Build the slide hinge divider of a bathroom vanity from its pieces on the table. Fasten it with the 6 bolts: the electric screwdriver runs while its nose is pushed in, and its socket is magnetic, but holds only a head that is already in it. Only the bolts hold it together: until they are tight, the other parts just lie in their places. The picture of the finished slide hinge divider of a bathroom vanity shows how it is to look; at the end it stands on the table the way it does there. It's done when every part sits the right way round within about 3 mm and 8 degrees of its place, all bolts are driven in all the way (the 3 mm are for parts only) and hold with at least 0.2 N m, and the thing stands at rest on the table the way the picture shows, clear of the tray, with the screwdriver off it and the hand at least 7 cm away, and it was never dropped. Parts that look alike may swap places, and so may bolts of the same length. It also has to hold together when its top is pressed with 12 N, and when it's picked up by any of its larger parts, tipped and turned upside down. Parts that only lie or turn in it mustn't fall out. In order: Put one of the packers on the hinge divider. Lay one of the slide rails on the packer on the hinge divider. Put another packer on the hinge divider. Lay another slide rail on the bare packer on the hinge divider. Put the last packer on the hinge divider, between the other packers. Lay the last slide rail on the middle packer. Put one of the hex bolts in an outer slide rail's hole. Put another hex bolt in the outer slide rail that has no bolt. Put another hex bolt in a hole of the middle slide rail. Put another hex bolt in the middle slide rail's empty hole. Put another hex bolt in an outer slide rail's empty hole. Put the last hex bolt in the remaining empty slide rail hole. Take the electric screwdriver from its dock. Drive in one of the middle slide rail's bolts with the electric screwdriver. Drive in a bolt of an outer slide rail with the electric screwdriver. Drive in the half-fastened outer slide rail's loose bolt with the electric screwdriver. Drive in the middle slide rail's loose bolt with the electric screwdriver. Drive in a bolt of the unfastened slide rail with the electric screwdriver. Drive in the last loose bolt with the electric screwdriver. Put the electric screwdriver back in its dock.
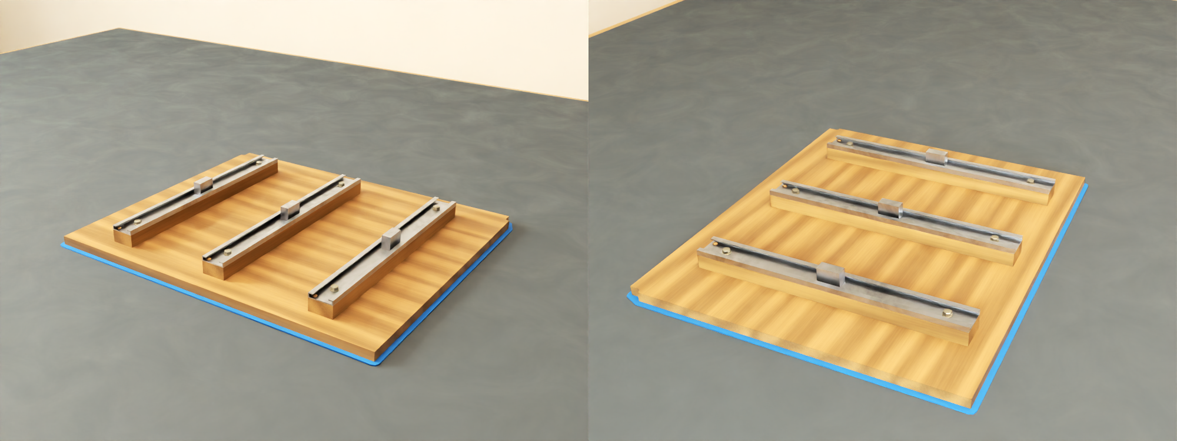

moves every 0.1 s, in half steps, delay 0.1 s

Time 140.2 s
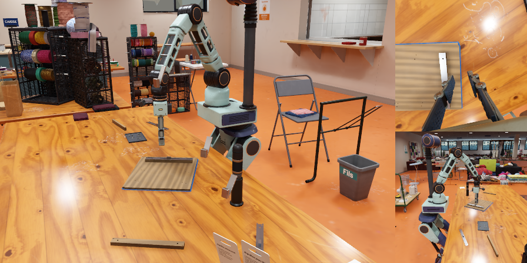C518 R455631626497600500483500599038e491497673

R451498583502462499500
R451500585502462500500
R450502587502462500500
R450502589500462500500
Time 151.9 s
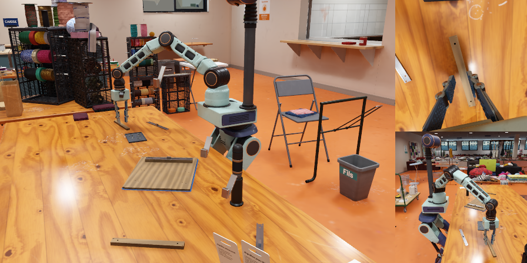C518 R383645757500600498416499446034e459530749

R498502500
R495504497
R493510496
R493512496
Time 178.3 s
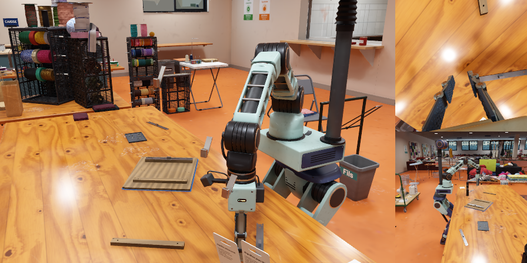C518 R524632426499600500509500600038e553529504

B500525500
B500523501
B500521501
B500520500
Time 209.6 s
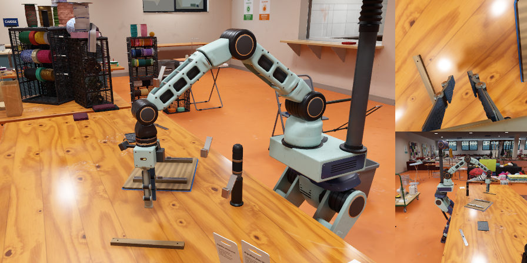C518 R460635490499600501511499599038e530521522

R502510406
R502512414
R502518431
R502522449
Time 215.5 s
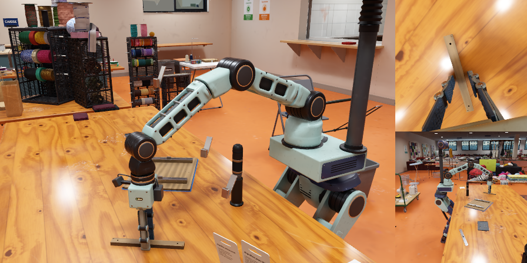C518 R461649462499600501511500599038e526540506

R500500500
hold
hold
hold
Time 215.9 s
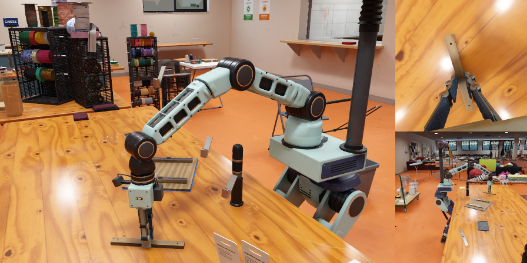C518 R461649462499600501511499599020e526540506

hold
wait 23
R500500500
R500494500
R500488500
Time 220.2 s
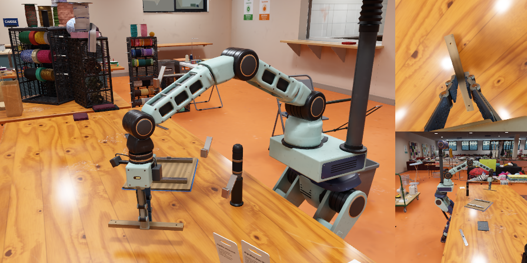C518 R461634462499600501511499599020e529533508

B500492500
B500489500
B500486500
B500483500
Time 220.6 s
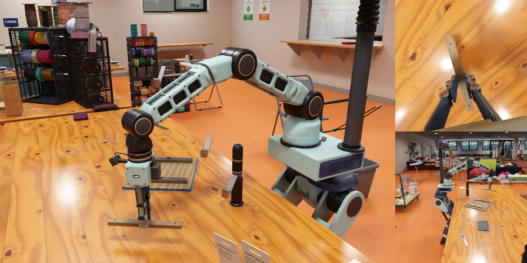C518 R460634464499600501511499599020e528533510

B500480500
B500478500
B500476499
B500474499
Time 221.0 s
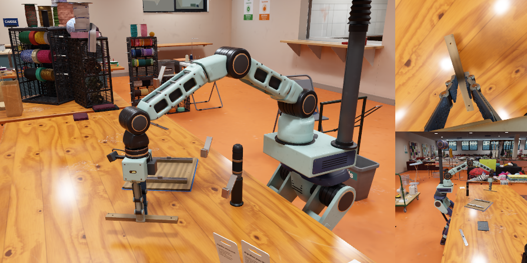C518 R456634472499600501511499599020e524533518

B500471500
B500469500
B500467500
B500466500
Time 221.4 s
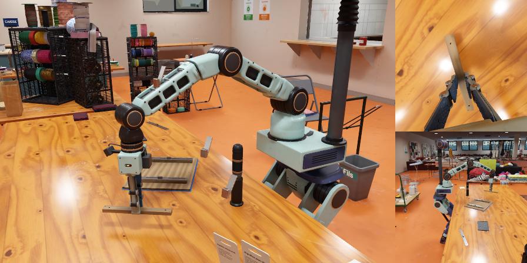C518 R451634483499600501512499599020e519533529

B500464500
B500463499
B500462499
B500462499
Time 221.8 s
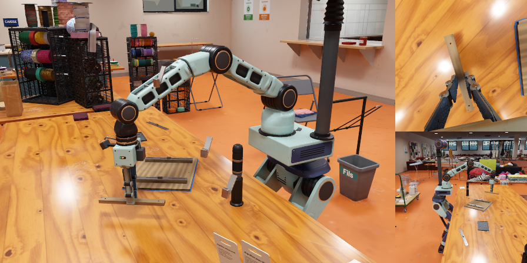C518 R444634498499600501512499599020e512533543

B500461500
B501461500
B501460500
B500460499
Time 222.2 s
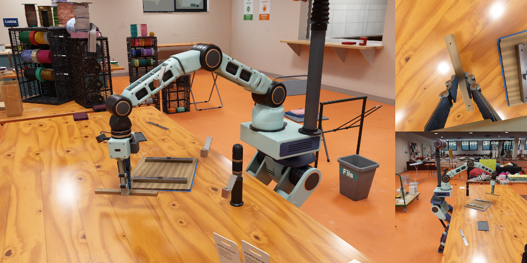C518 R437634513499600501512500599020e505533559

B500461499
B500461500
B500462500
B500463500
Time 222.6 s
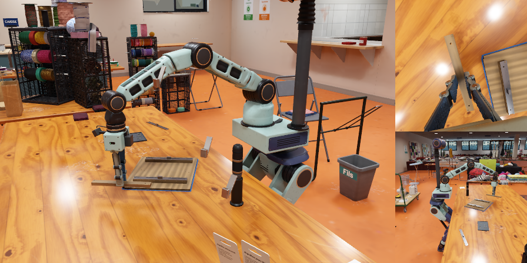C518 R429634529499600501512500599020e497533574

B500465499
B500465500
B500467500
B500469500
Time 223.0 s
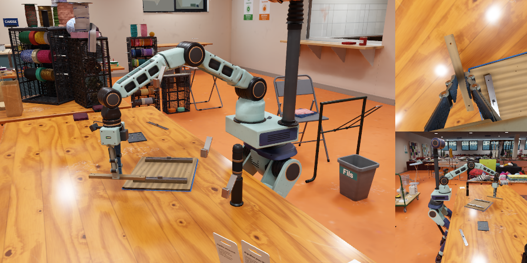C518 R422634543499600501512499599020e491533589

B500471499
B500473499
B500476500
B500478500
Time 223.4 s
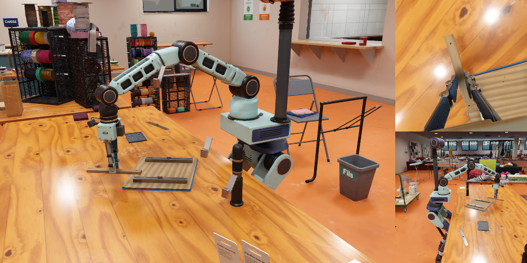C518 R417634555499600501512500599020e485533601

B500480500
B500483500
B500486500
B500488500
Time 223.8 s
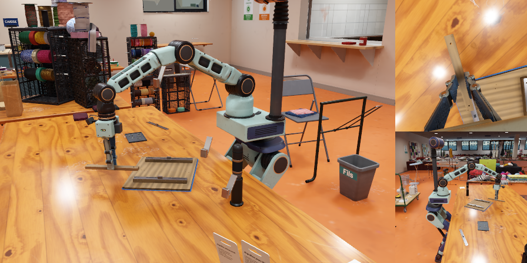C518 R413634563499600501512500599020e482533609

B500491500
B500494500
hold
hold
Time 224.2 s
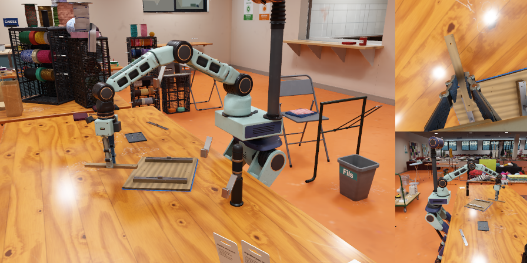C518 R412634567499600501512500599020e480533612

hold
hold
hold
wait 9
R502500500500496500500
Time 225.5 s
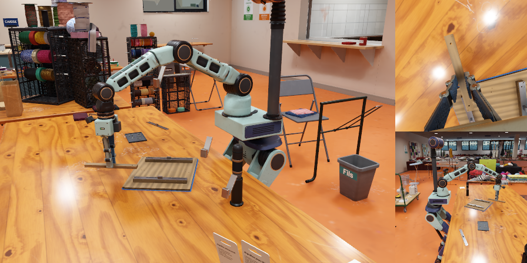C518 R412634567499600501512499599020e480533612

R504498501500490500500
R510498502500484500500
R513500505500476500500
R517500506500468500500
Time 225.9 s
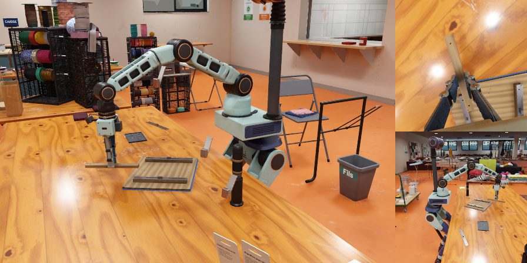C518 R413634567499600501503500600020e480532613

R519500507500464500500
R521500507500464500500
R523500508500464498500
R523502508500462498500
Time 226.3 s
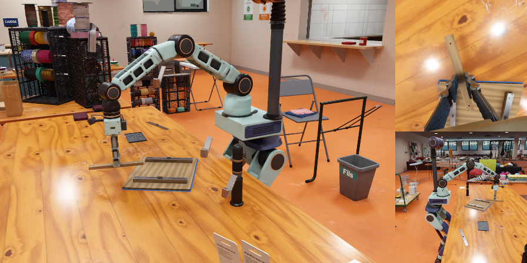C518 R417634569499600500476500597020e482527615

R521502507500462500500
R521500505500464500500
R521498505500464500500
R521500505500462500500
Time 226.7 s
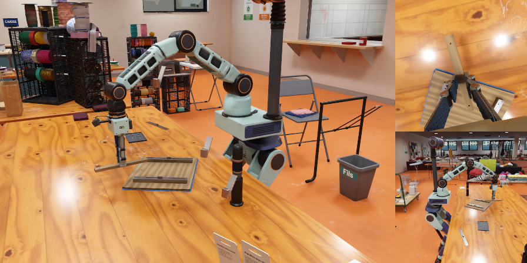C518 R422634570499600500450500587020e483524618

R520500509500462500500
R521500507500464498500
R521500507500464498500
R521500507500462500500
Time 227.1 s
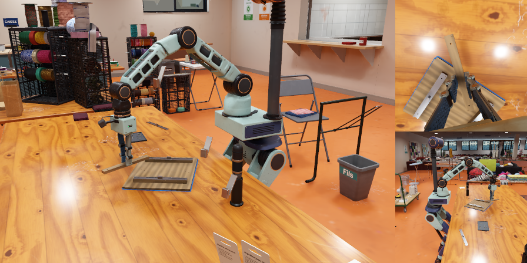C518 R427635572499600499428500569020e484520621

R521498507500462500500
R521500507500464500500
R521500507500464500500
R521498507500464500500
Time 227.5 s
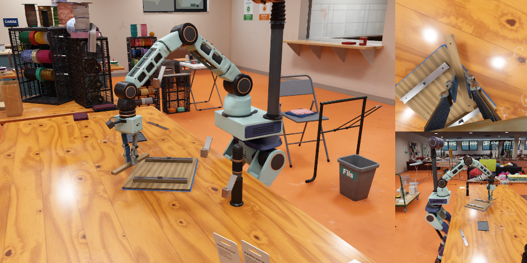C518 R431635573499600499411499546020e485517624

R521500507500464498500
R521502505500462498500
R521500507500462500500
R520500509500464500500
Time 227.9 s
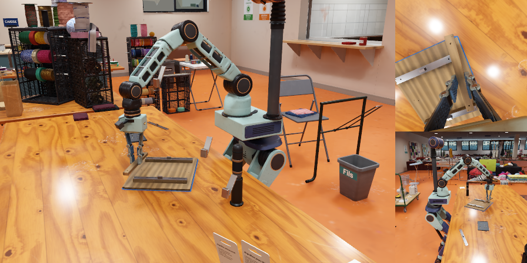C518 R436635575500600499402500519020e486515627

R521500507500464500500
R521500505500464500500
R523500508500462500500
R523500508500462500500
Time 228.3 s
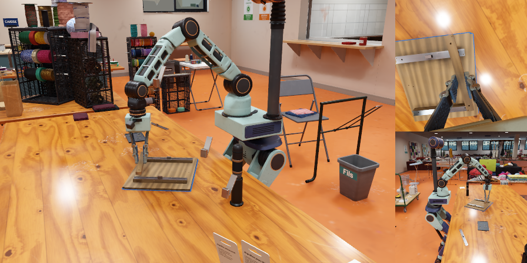C518 R441635576499600499400499491020e487513630

R518500509500464500500
R519500507500464498500
R519500507500464498500
R519502507500464500500
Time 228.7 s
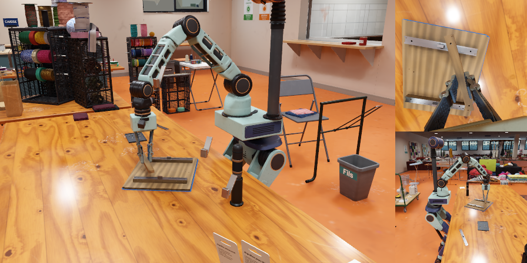C518 R445635578500600499407500463020e488511632

R521500505500462500500
R521500507500462500500
R521500507500464500500
R521500507500464500500
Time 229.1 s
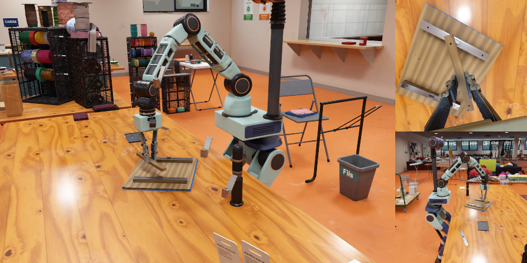C518 R450635580500600499421499439020e488509635

R521500507500462500500
R520500509500462500500
R521500507500464498500
R519500507500464498500
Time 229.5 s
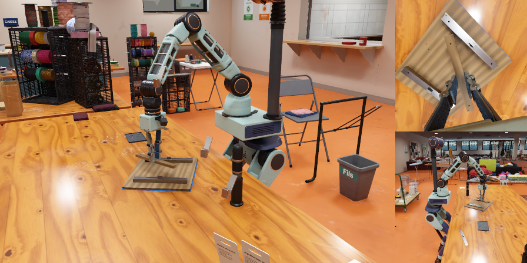C518 R454635581500600499441499419020e489508638

R519500505500464500500
R521502505500464500500
R521502507500464500500
R519504507500466500500
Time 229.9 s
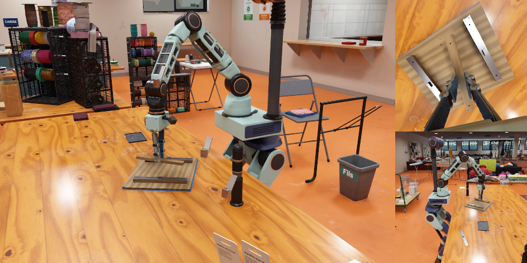C518 R459635583501600499466499406020e489507641

R515506506500470500500
R514512503500476498500
R509518504500482500500
R505524503500490500500
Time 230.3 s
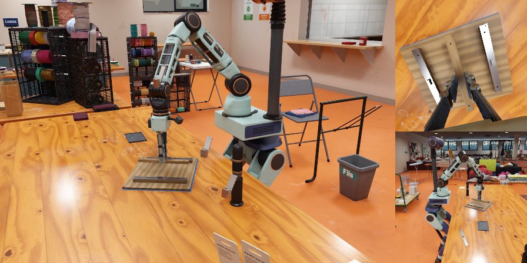C518 R462637584501600499486500401020e489507642

R504526501500496500500
R502526499500498500500
R500522498
R498516500
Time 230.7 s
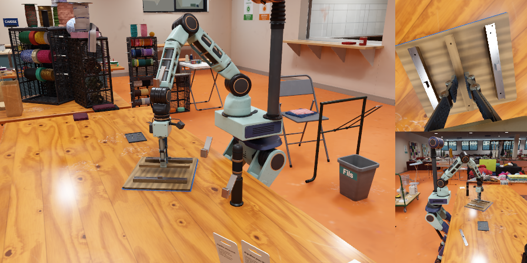C518 R463643584501600499490499400020e486509641

R498510500
R500504500
hold
hold
R500500500
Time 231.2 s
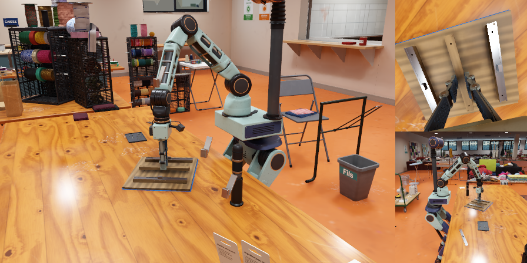C518 R462644584501600499490499400020e485511640

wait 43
R500504500
R502506500502500500500
R502510500
R500510500502500500500
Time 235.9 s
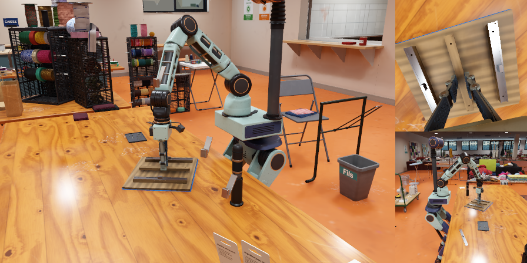C518 R463645584501600500490500400020e485511639

R500510502
R500510502
hold
R500508502
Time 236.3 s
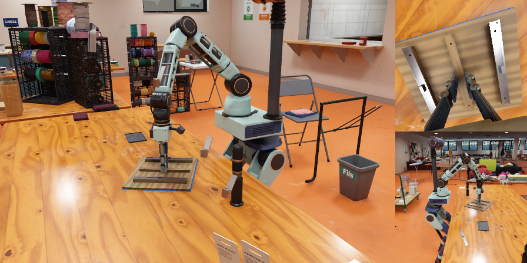C518 R463647584501600501490501400020e484512638

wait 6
R500504502
R500504502500500500518
R500502502
hold
hold
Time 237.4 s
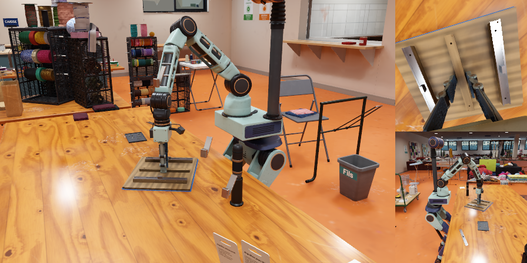C518 R462647584501600501490501400037e484512638

hold
hold
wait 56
R500498500
R500494500
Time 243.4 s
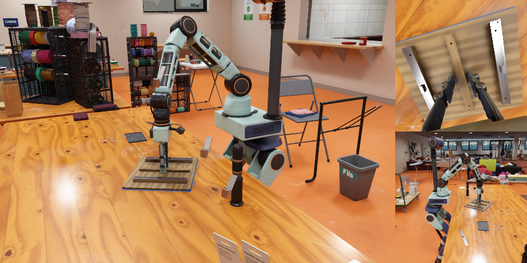C518 R462647584501600501490501400038e484512638

R502486500
R501474502
R501464506
R500462518500502500500
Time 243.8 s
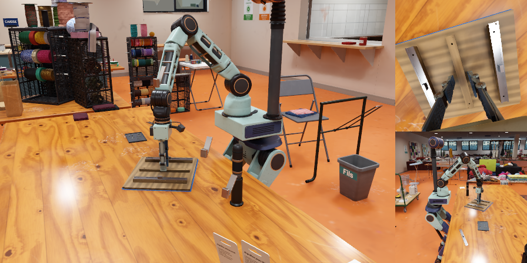C518 R463644584501600501490501400038e486510639

R496464532500504500500
R492470551500508500500
R487480569500510498500
R484490585500510498500
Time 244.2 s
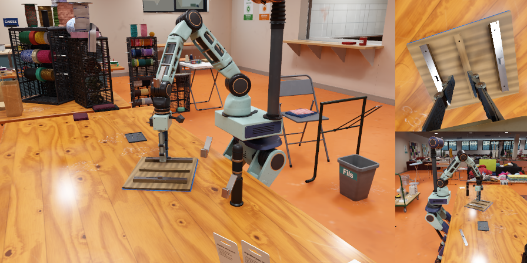C518 R462636591500600500487500401038e491504646

R483498597500512500500
R485500603500514500500
R483500605500514498500
R480500608502514499500
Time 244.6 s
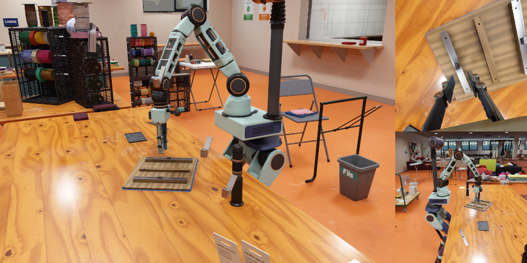C518 R459635611501600500478500402038e496500657

R480500606502514500500
R485498605502514500500
R486498608500514500500
R484500607500514500500
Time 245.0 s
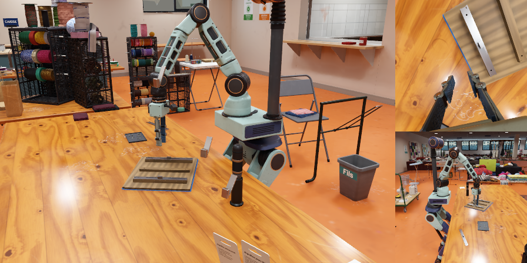C518 R455635635501600500468500405038e501498668

R480502606502514500500
R481500604502514500500
R482498607500514500500
R482498607500514500500
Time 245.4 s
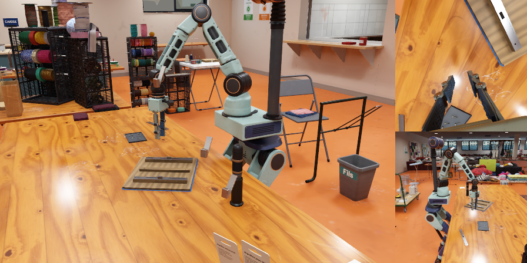C518 R451635658501600499458500409038e504498677

R481500604502514500500
R482500607502514499500e505514547
R482502607502514500500
R482504607502514500500
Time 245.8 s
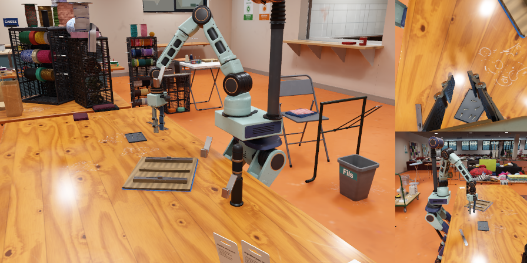C518 R447635682502600499448500414038e506500688

R481504602502514500500
R483502603500514500500
R485500605500514500500
R484502607502514500500
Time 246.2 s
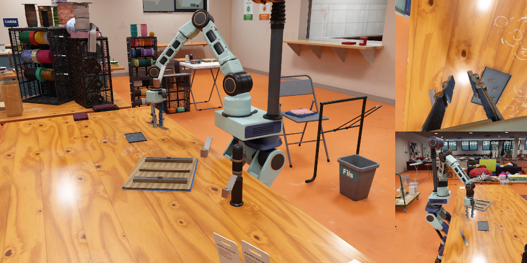C518 R444635705502600499440500420038e507505698

R484502607502514500500
R483502605502514500500
R483502605501514502500
R483504597501512502500
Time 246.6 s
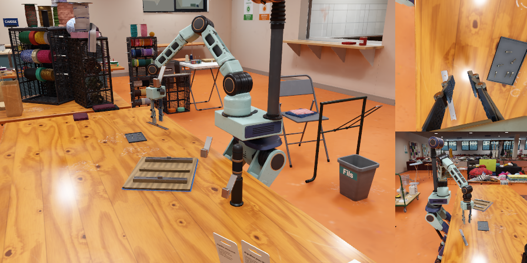C518 R440636728502600499431500427038e506512708

R486508591502512500500
R486514573502510500500
R489518555502508500500
R493520537
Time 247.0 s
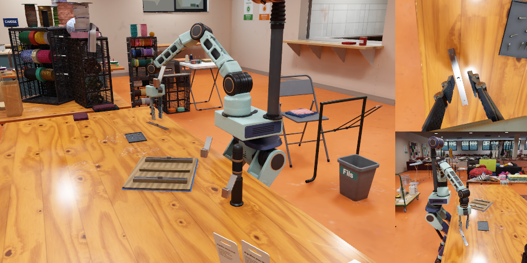C518 R437637747501600498425500434038e504520716

R495520521500502500500
R498516510
R499510504
R500504500
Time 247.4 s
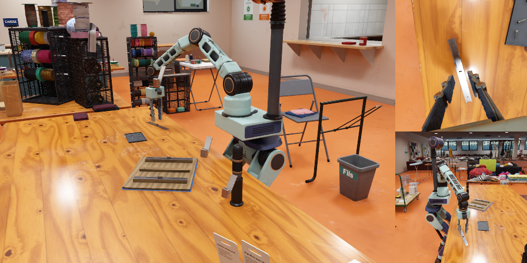C518 R436641753502600498424500435038e502526719

hold
R500500500
hold
hold
hold
